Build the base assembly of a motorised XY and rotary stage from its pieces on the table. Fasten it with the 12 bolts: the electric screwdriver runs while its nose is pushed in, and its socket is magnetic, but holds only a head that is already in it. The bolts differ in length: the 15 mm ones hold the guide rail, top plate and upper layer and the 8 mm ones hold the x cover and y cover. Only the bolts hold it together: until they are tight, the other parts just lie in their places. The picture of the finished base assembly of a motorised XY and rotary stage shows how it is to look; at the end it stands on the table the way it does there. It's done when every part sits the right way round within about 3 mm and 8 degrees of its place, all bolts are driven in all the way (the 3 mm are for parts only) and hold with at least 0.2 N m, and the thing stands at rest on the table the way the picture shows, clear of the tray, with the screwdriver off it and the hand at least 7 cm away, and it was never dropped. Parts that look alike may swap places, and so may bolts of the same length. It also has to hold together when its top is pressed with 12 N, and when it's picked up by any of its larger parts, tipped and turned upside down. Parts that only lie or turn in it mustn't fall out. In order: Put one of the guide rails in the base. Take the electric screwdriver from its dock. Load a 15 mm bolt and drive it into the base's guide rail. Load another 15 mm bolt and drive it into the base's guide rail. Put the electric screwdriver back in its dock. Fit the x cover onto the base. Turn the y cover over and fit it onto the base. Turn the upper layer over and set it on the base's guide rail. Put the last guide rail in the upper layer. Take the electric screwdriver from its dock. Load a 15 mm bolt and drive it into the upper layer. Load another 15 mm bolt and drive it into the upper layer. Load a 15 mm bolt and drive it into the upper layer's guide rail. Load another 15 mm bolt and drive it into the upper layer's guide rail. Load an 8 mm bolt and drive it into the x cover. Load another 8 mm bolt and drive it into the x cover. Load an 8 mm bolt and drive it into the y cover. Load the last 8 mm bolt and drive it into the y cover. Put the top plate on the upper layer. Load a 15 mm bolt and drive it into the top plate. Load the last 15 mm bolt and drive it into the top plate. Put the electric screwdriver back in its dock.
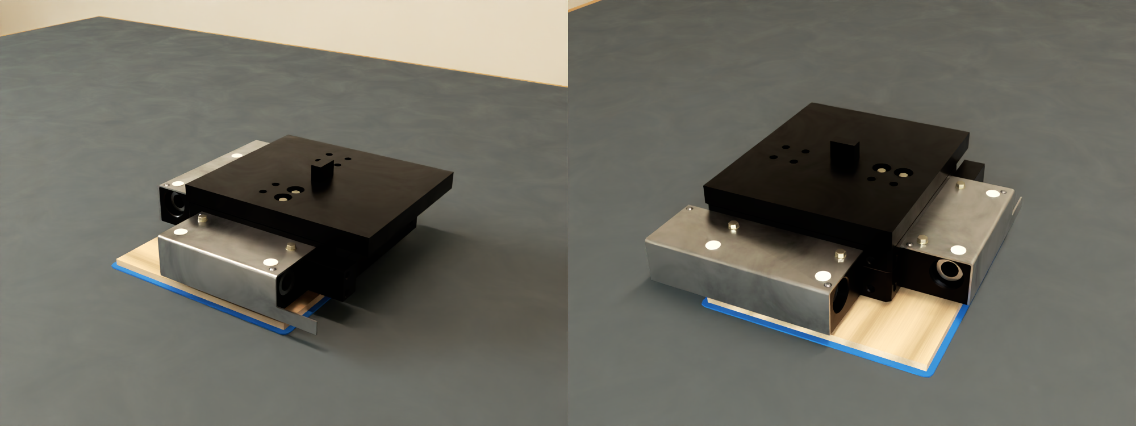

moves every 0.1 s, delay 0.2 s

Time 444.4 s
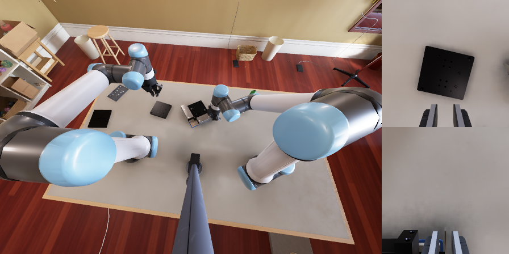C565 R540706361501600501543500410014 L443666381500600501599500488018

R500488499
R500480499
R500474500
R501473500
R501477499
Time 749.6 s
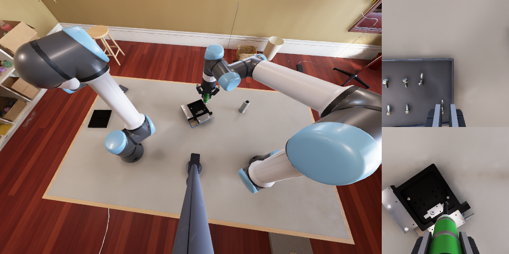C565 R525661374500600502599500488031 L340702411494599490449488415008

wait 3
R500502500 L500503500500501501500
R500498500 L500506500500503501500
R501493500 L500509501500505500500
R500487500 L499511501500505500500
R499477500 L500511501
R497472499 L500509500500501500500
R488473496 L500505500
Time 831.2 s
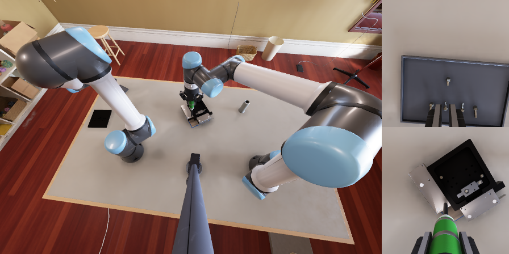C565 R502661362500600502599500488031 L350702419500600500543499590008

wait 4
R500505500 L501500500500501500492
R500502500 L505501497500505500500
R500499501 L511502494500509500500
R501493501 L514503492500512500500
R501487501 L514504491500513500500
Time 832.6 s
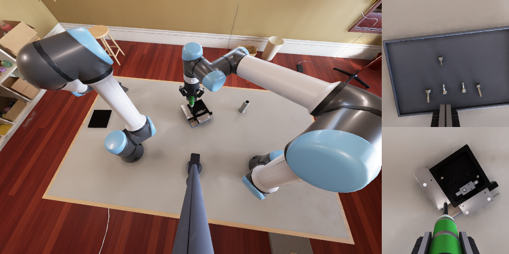C565 R502651362500600503599500488031 L357706415500600501560499580000

L497502502
L496500502
L496501503
L496501503
L496500503
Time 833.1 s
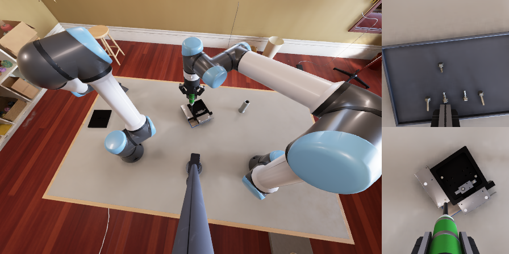C565 R502648362500600502599500488031 L355707416500600500560499580000

L496498503
L497495502
L499490501
L500486500
L501487500
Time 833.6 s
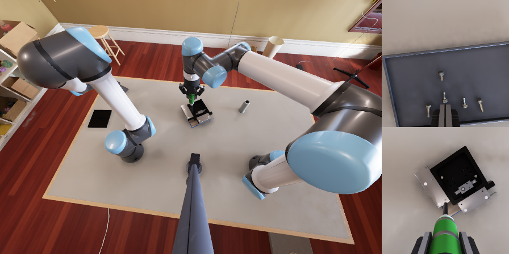C565 R502648362500600502599500488031 L353706417500600500560499580000

L501491500
L500495500
hold
hold
hold
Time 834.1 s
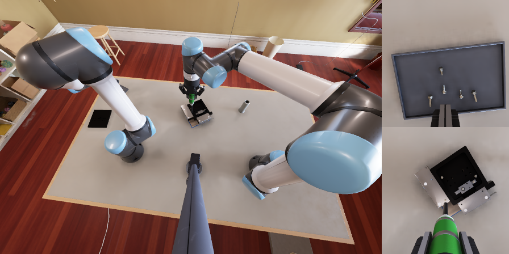C565 R502648362500600502599500488031 L353701417500600501560499580000

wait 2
L500499501500499500540
L497495504500498500540
L494489507500497500540
L490483511500494500518
L489481512500493500500
L491484510500494500500
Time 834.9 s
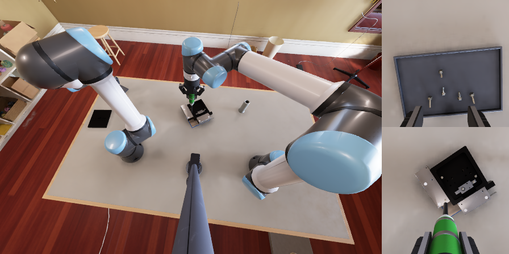C565 R502648362500600502599500488031 L352699419500600501558499582052

L494489507500496500500
L497495504
hold
hold
hold
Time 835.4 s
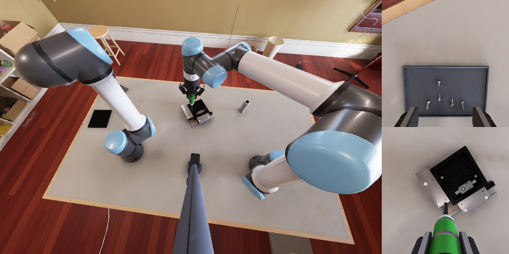C565 R502648362500600502599500488031 L348692423500600501550499587060

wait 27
L500500500500500500460
R496497499 L500504499500500500460
R490494498 L500509497500500500462
R481490497 L499517495
R473487495 L499521494500501501500
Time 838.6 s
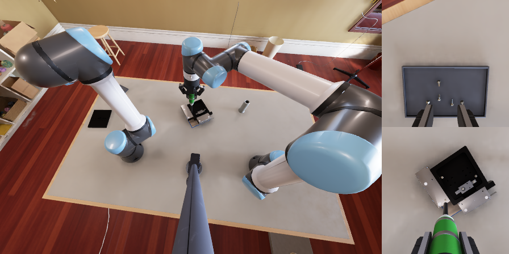C565 R501648362500600502599500488031 L348692423500600501550499586018

R466483494 L499520494
R461482493 L500515496
R463483493 L500508498
R466484493
R474488494
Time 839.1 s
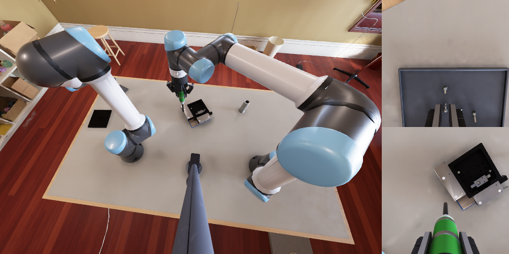C565 R486640359501600503599500488031 L348702421499600500551500586008

R483492496
R491496498
hold
hold
hold
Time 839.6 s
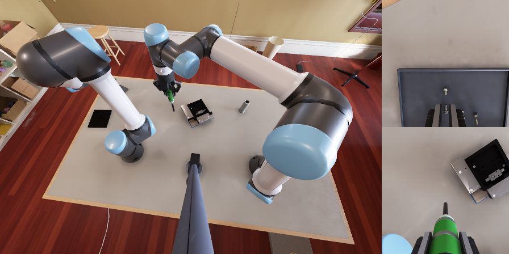C565 R473635357500600503599500488031 L348702420499600500551500586008

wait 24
L500501500
L500504500
L500507500
L500510501500500499500
L500511501
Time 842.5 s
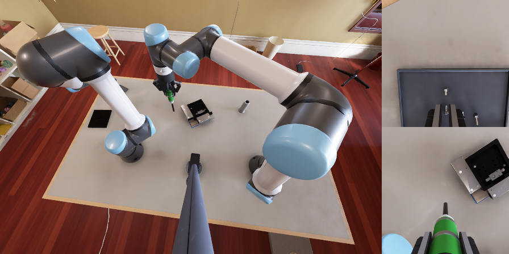C565 R473635357500600502599500488031 L348703420499600500551500586008

L500510500
L500507500
L500505500
L500503499
hold
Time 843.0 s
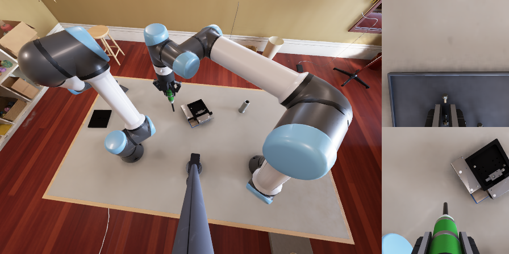C565 R473635357500600502599500488031 L348708421500600500551500586008

hold
L500501500
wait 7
L500501500500500500503
L500501500500500500497
L500501500500500500495
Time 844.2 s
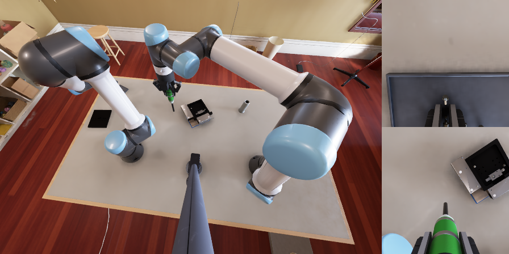C565 R473635357500600502599500488031 L348709420500600500551500586008

L500501500
L500501500500500500497
hold
hold
hold
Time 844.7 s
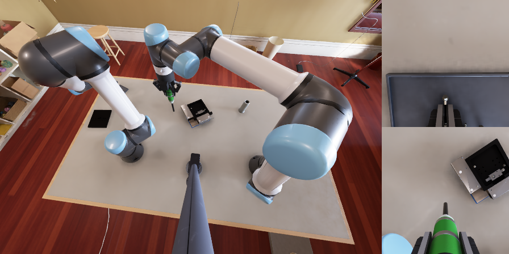C565 R473635357500600502599500488031 L348709420500600500551500586002

hold
hold
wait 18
R500500500 L500500500
R500502500 L500498499
R500506500 L501494499
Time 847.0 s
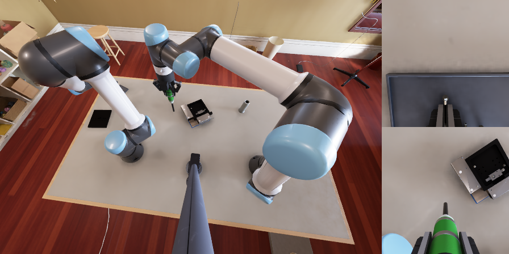C565 R473635357500600502599500488031 L348709420500600500551500586002

R500510500 L501486500
R500512500 L502479500
R500512499 L508476497499501498500
R501510499 L516478493498502495500
R501507500 L527485486497503491500
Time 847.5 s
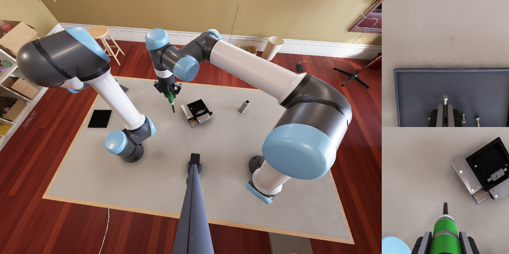C565 R473639357500600502599500488031 L348703420500600501551499586002

R500504500 L538493480495505488500
R499502500 L545498477494505486500
L548498476493505485500
L549498476493505485500
L548498476493505485500
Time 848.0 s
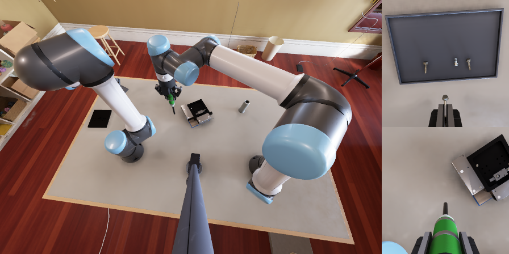C565 R473643356500600502599500488031 L364697412516598494556496583002

L547498476492504485500
L547497477492504486500
L548496476492503486500
L549497475491503486500
L549498476491503486500
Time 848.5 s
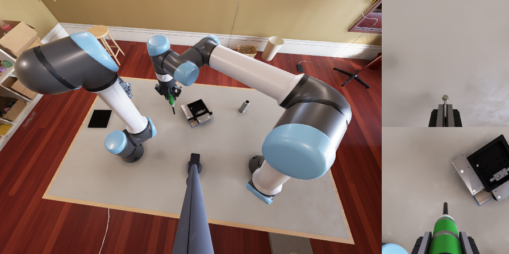C565 R473643356500600502599500488031 L390695399540589479561491578002

L549497477491502487500
L548498477490501487500
L547499476490501487500
L548498476490501488500
L548497476490501489500
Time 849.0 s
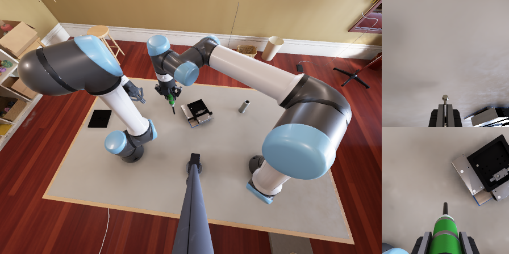C565 R473643356500600502599500488031 L417694386558573464562489577002

L548497475489500489500
L547498476489500490500
L548498476489500490500
L548498476488499491500
L546498476488498492500
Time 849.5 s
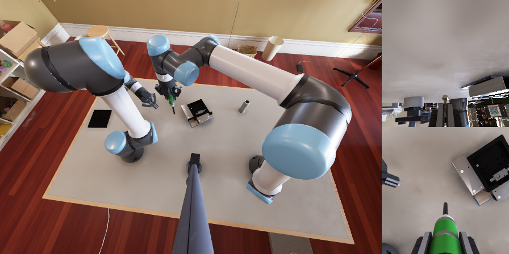C565 R473643356500600502599500488031 L443693373569553451562492578002

L543497476489498492500
L536497480492499494500
L526498486495499496500
L516498491
L507498496
